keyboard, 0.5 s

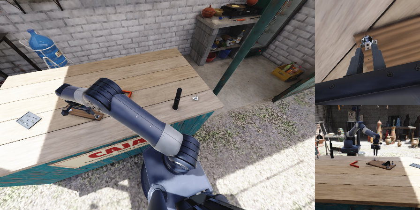R -455 623 364, 1 100 5, -97 0 23, 20. Base. Camera 1469, 0 82 57, 100 0 0

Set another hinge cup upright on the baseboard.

> d1 f12 w2 k2 j1
